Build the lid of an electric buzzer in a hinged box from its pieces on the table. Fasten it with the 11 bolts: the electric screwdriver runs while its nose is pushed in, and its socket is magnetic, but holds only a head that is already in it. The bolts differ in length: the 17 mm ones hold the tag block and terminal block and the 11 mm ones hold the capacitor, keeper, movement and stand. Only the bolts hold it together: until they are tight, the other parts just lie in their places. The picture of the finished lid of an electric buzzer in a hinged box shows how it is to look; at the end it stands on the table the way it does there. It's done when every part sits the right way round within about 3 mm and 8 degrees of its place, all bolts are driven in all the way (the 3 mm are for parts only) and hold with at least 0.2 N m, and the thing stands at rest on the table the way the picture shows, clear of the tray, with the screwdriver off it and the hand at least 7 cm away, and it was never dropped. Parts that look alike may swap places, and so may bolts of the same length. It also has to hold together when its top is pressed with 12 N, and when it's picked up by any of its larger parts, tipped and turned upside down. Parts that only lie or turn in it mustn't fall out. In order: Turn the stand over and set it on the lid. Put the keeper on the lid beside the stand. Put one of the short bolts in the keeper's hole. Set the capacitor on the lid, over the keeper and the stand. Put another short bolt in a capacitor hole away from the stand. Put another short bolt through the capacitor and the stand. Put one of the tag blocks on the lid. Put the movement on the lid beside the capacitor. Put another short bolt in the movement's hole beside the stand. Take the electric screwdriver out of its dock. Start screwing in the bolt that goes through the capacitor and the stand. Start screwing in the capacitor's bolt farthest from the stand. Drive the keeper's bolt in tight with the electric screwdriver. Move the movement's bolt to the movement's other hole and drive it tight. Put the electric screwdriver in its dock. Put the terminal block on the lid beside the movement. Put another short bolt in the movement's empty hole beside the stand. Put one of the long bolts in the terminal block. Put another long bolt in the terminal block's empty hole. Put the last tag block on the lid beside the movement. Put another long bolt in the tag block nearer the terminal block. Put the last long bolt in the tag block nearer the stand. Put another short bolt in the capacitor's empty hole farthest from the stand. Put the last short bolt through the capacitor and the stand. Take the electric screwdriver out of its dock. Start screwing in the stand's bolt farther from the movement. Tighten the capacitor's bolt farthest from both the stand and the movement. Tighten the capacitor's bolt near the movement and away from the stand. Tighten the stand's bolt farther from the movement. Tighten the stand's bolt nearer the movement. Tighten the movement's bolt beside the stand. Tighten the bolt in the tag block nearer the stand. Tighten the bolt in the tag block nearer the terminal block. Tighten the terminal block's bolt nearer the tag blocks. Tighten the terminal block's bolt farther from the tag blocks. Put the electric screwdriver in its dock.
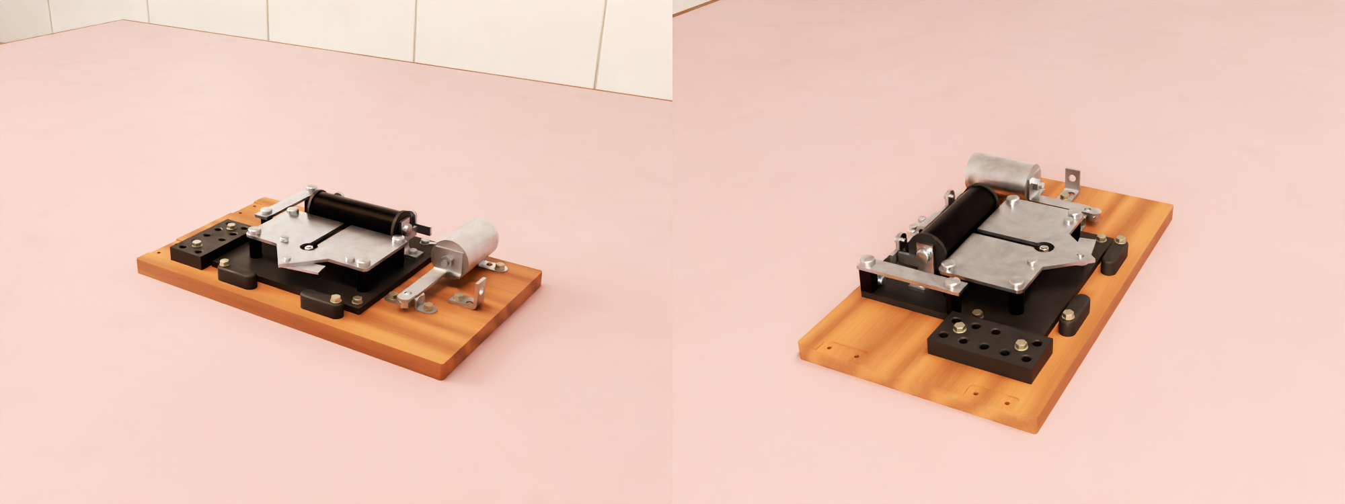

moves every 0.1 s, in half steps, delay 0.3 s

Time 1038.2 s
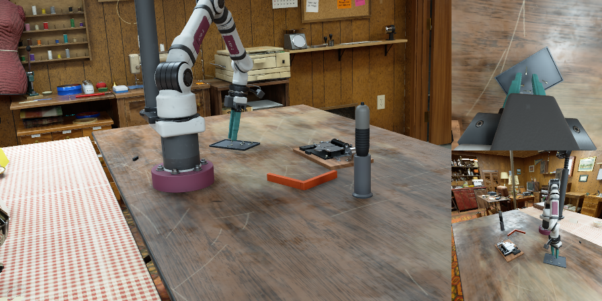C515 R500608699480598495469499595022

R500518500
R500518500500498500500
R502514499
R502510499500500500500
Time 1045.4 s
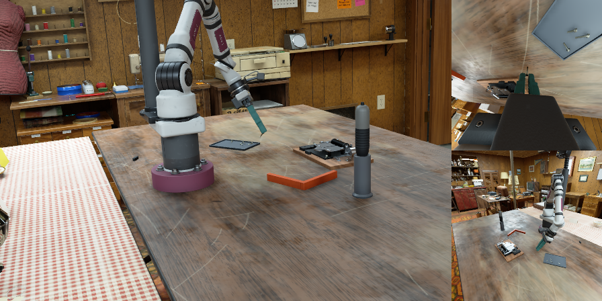C515 R528599680547586478515516597006

R544500472495516466500
R546498471496516464500
R547500470494518465500
R547502470494518465500
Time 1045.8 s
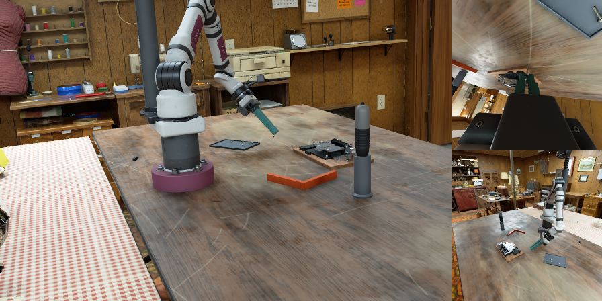C515 R536599674562571468532515594006

R546504468495516466500
R543506471496514468500
R538510474495512474500
R530514480496510478500
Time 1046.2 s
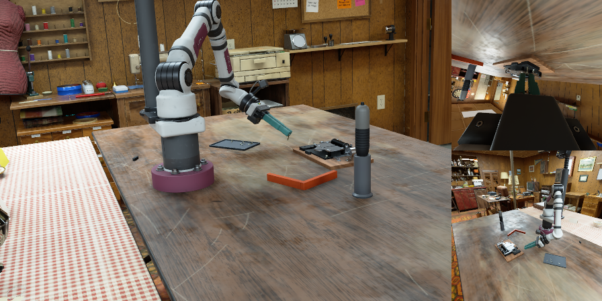C515 R546599668573553456547509588006

R519514486497508485500
R510512493498504491500
hold
hold
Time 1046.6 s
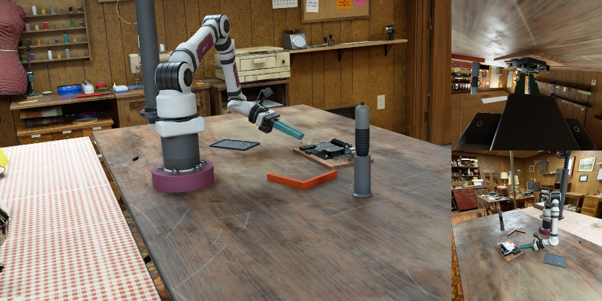C515 R554601663577537448556501583006

hold
hold
hold
hold
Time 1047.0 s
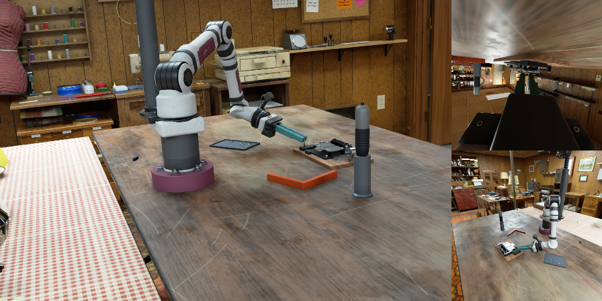C515 R555602662577533446557499582006

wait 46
R500502500
R500504500
R500504500
R500504500
R501504502
hold
hold
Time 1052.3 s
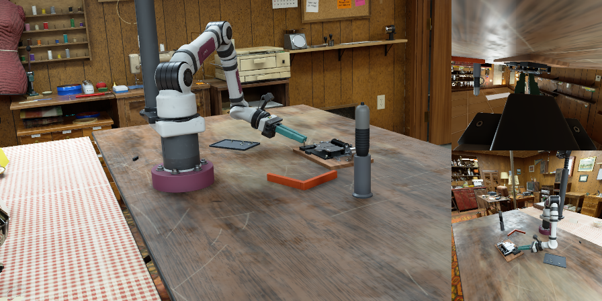C515 R555603662577533446557499582006

hold
hold
hold
hold
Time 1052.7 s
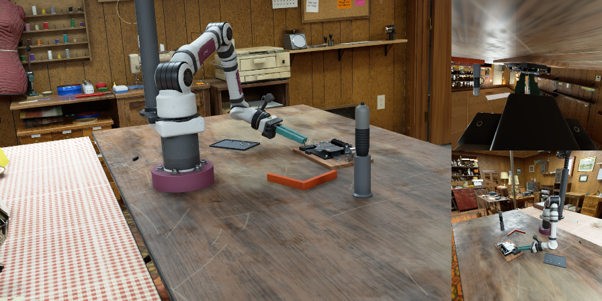C515 R556604662577533446557499582006

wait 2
R499502498
R499504498
R500506500
R500508500
R500508500
R501506502
hold
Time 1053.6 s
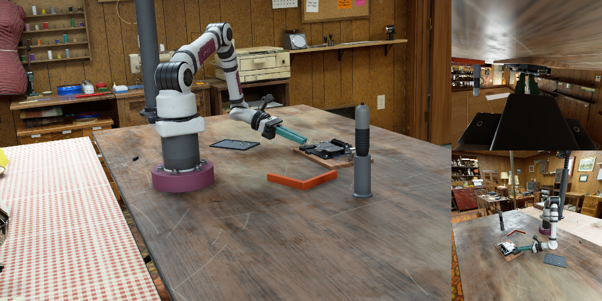C515 R556604662577533446557499582006

R500502500
hold
hold
hold
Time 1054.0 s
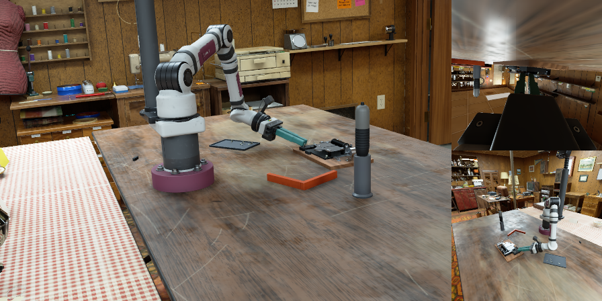C515 R556605662577533446557499582006

hold
hold
hold
hold
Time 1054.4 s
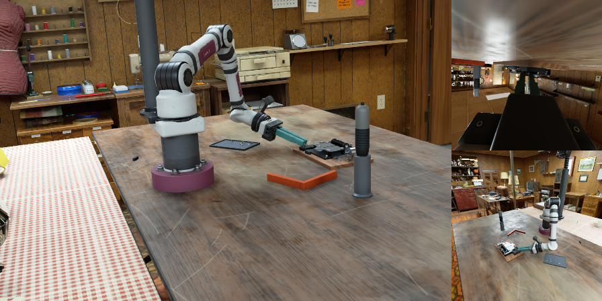C515 R556605662577533446557499582006

R500502500500500500508
hold
hold
hold
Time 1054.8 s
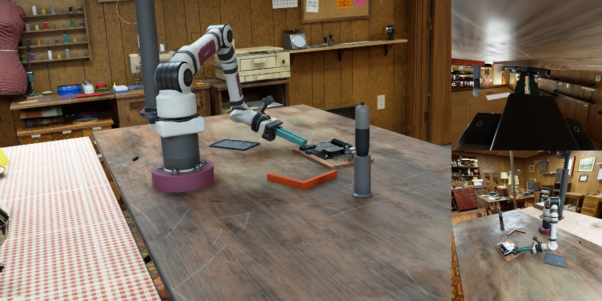C515 R556605662577533446557499582006

hold
hold
hold
hold
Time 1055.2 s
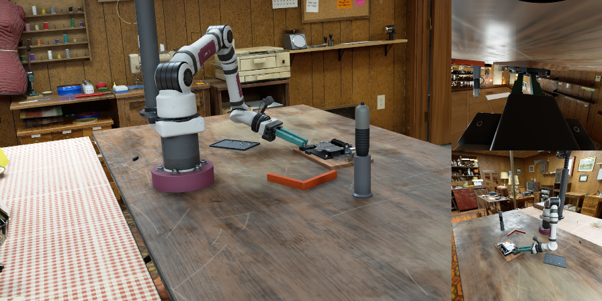C515 R556606662577533446557499582014

hold
hold
hold
hold
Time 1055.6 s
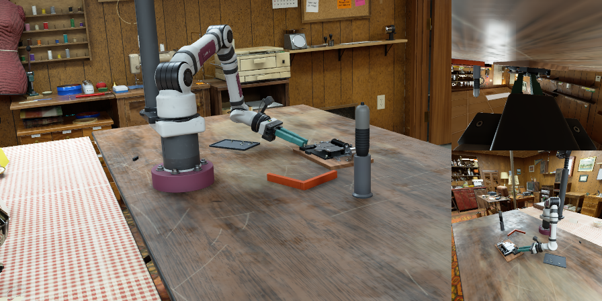C515 R556606662577533446557499582014

hold
hold
hold
hold
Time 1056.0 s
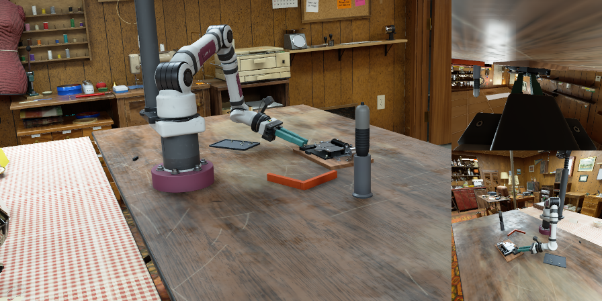C515 R556606662577533446557499582014

hold
hold
hold
hold
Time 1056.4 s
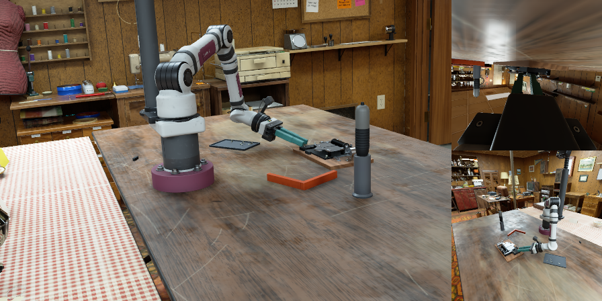C515 R556606662577533446557499582014

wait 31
R500494500
R497486502501502502500
R484478509504504502500
R465472520507506502500
R442478535512512503500
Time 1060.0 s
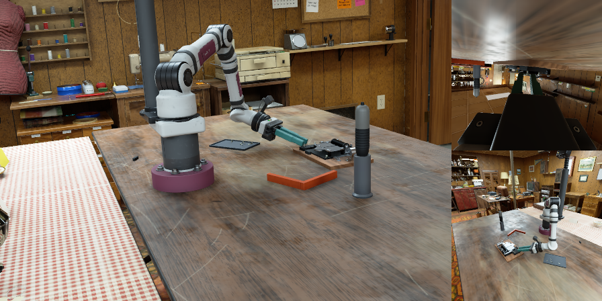C515 R556605662577533446557499582014

R425484543516516505519
R416486542519516506500
R414490538520518507500
R412494535520520507500
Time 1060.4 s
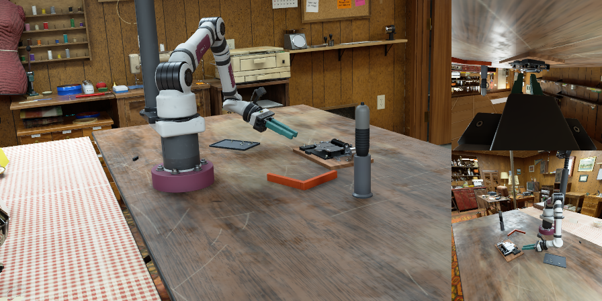C515 R546600668573539444563495578014

R409498532519520509500
R409498528522520509500
R409496525523520508500
R407496522524522509500
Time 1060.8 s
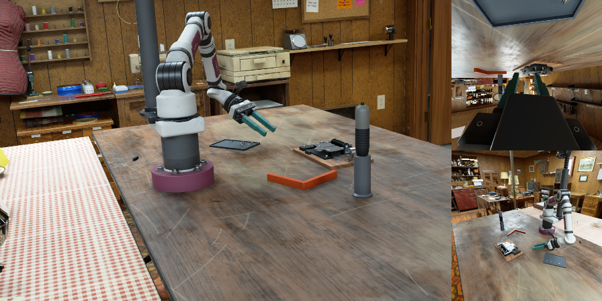C515 R530598675565549442571488570033

R407500519523522511500
R406500517523522511500
R407502516524524509500
R405504513525524511500
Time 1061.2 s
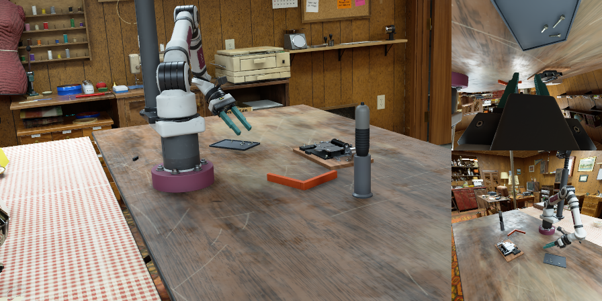C515 R507597682552564444582481554033

R406504510525524511500
R405504506525524511500
R406502500525524511500
R405502496527526513500
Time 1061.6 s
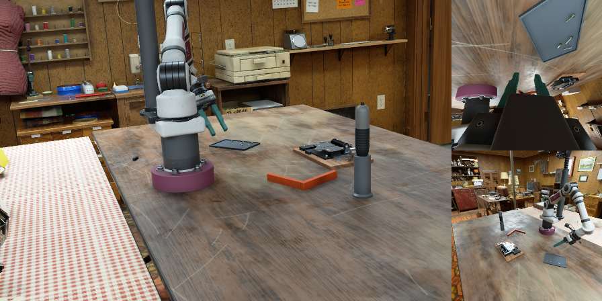C515 R487598685539577450590478537033

R406504494527526513500
R405506493527524510500
R406506490527524510500
R407506489527524513500
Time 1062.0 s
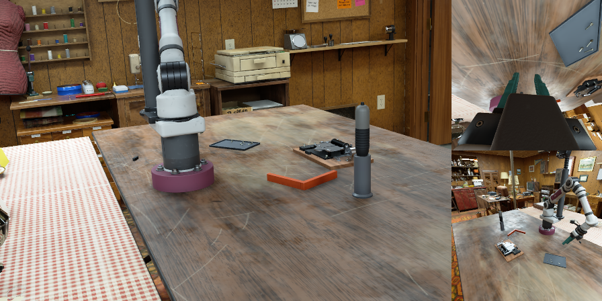C515 R467598685526588460596479517033

R408504486527524513500
R410506482525524511500
R413510480524524512500
R419516478524524512500
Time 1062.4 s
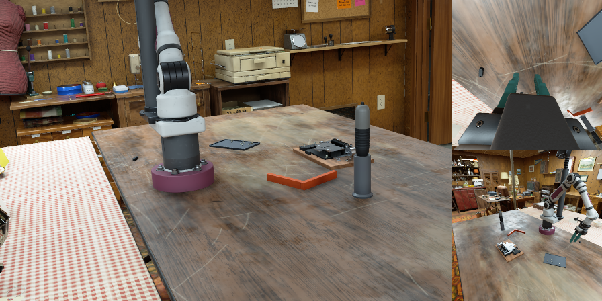C515 R447599683514596476599484496033

R426518480521520512500
R442516485516516508500
R457514489512510506500
R474514492506506505500
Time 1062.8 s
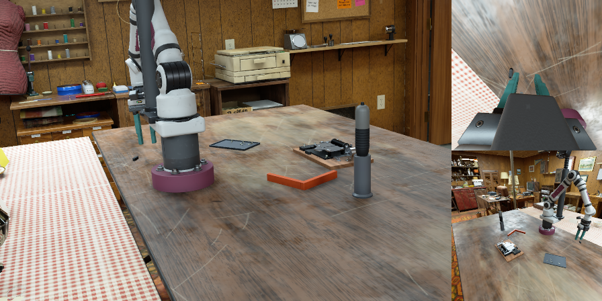C515 R428602678505600493597493478033

R486512495502504503500
hold
R497502500
R500500500501500502500
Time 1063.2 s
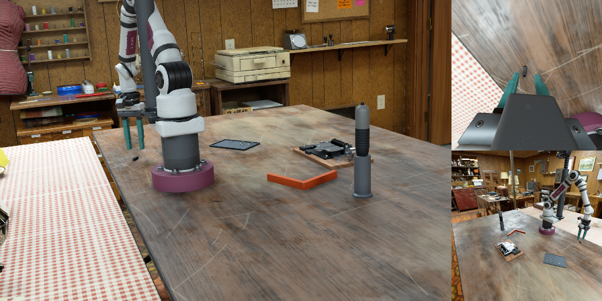C515 R420605676502600500596498471033

R500500500
hold
hold
hold
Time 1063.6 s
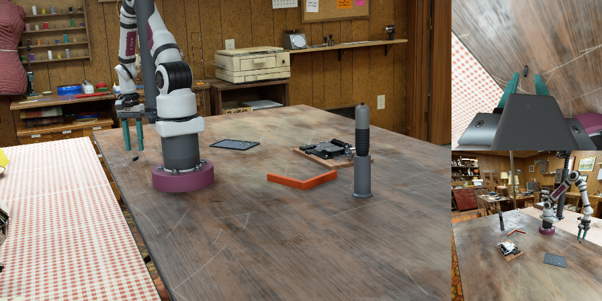C515 R420605676501600500596499470033

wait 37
R500502500500500500490
R499506498
R497512500
R497520500500502500500
R499524498
R499522498
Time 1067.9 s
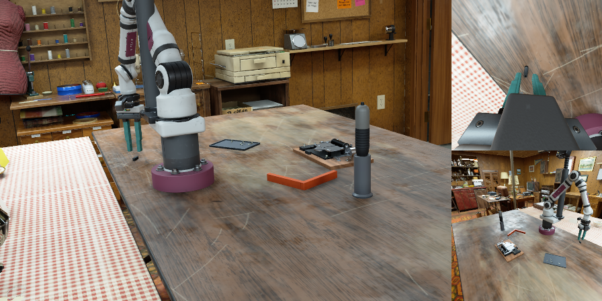C515 R420606676501600500596499470023

R500516500
R500510500
R498506501
hold
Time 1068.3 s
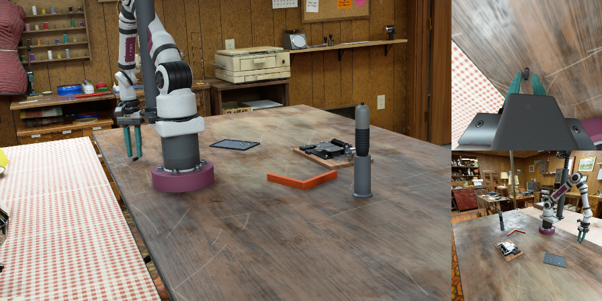C515 R419611676501600500595499470023

hold
R500500500500500500485
hold
hold
hold
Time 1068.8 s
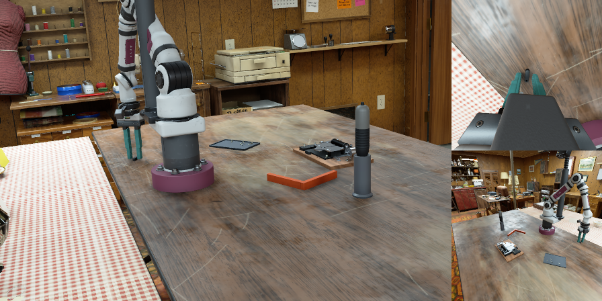C515 R419612676501600500595499470023

hold
R500500500500500500497
hold
hold
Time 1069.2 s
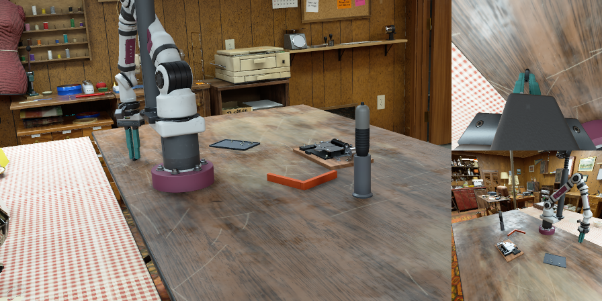C515 R419612676501600500595499470009

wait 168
R500496500
R502490499
R502490499
R500494500
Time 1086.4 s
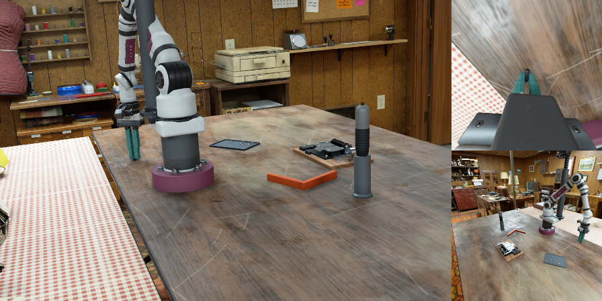C515 R419612676501600500595499470009

R498496501
hold
hold
hold
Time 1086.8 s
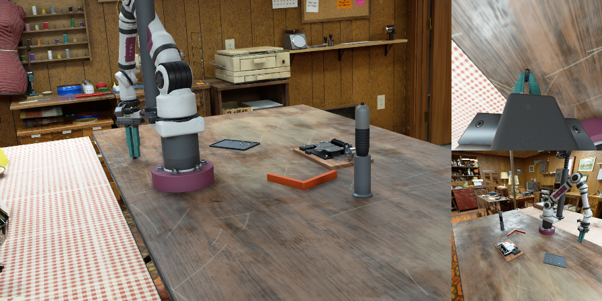C515 R419611676501600500595499470009

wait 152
R504494502
R511486505
R524480509500498500500
R541476515500494500500
